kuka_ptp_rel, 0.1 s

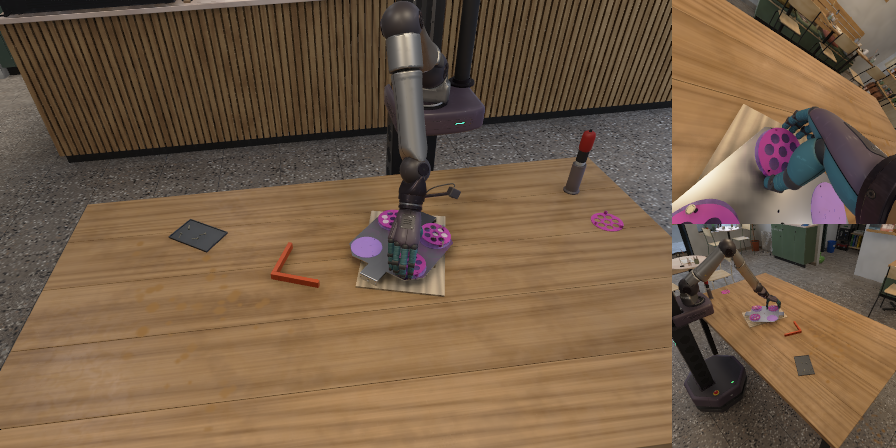R joints 31 53 17 100 45 -15 -49, 598 -159 43, 3 3 -100, 92 -39 2, 81, tips 15 -2 124, 21 93 125, 4 94 125, -12 90 122, -28 92 108. Torso joints 684. Base. Camera 1454 -401 877, -78 5 -62, 10 99 -4

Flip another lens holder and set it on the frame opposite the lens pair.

GRIP(63.4)
SET_index({index_x 0.1, index_y -1.8, index_z 0.8})
